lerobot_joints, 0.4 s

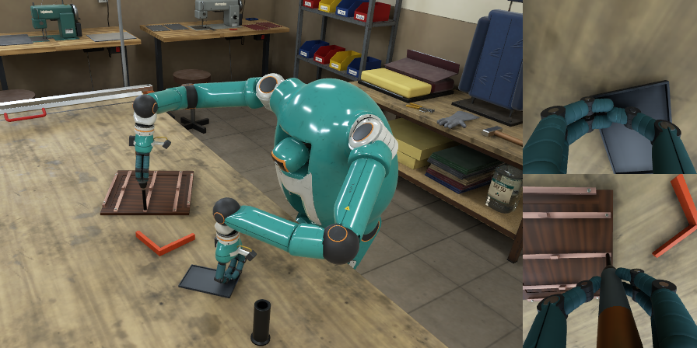R joints 66 67 -36 102 77 -98 -21, 511 -299 147, 10 1 -99, 44 90 5, 19, tips 0 -19 143, 12 16 145, -12 19 145. L joints 67 48 -58 104 -110 90 91, 430 139 3, -8 -4 -100, 90 43 -8, 0, tips 0 5 128, 12 -4 130, -12 -4 129. Torso joints 443. Base. Camera 951 1044 890, -49 -73 -47, -84 54 5
{"right_j1.pos": 65.9, "right_j2.pos": 67.0, "right_j3.pos": -36.1, "right_j4.pos": 101.8, "right_j5.pos": 76.6, "right_j6.pos": -97.7, "right_j7.pos": -20.5, "right_grip.pos": 15, "right_thumb_x.pos": 0.0, "right_thumb_y.pos": -18.6, "right_thumb_z.pos": 143.1, "right_index_x.pos": 11.5, "right_index_y.pos": 15.7, "right_index_z.pos": 144.8, "right_middle_x.pos": -11.5, "right_middle_y.pos": 19.1, "right_middle_z.pos": 145.3, "left_j1.pos": 66.7, "left_j2.pos": 48.0, "left_j3.pos": -57.8, "left_j4.pos": 103.9, "left_j5.pos": -109.9, "left_j6.pos": 90.1, "left_j7.pos": 90.9, "left_grip.pos": 0, "left_thumb_x.pos": 0.0, "left_thumb_y.pos": 5.3, "left_thumb_z.pos": 128.1, "left_index_x.pos": 11.5, "left_index_y.pos": -4.1, "left_index_z.pos": 129.5, "left_middle_x.pos": -11.5, "left_middle_y.pos": -4.2, "left_middle_z.pos": 129.4, "t1.pos": 442.9, "forward.pos": 0.0, "left.pos": 0.0, "turn_left.pos": 0.0}

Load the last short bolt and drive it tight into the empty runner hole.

{"right_j1.pos": 64.9, "right_j2.pos": 66.6, "right_j3.pos": -36.6, "right_j4.pos": 101.5, "right_j5.pos": 76.0, "right_j6.pos": -96.5, "right_j7.pos": -20.9, "right_grip.pos": 3, "right_thumb_x.pos": 0.0, "right_thumb_y.pos": 8.4, "right_thumb_z.pos": 129.3, "right_index_x.pos": 11.5, "right_index_y.pos": -5.4, "right_index_z.pos": 135.5, "right_middle_x.pos": -11.5, "right_middle_y.pos": -3.1, "right_middle_z.pos": 136.3, "left_j1.pos": 67.6, "left_j2.pos": 48.2, "left_j3.pos": -57.2, "left_j4.pos": 104.4, "left_j5.pos": -108.9, "left_j6.pos": 91.1, "left_j7.pos": 91.3, "left_grip.pos": 0, "left_thumb_x.pos": 0.0, "left_thumb_y.pos": 3.5, "left_thumb_z.pos": 127.5, "left_index_x.pos": 11.5, "left_index_y.pos": -3.4, "left_index_z.pos": 129.6, "left_middle_x.pos": -11.5, "left_middle_y.pos": -3.9, "left_middle_z.pos": 129.6, "t1.pos": 442.1, "forward.pos": 0.0, "left.pos": -0.2, "turn_left.pos": 0.0}
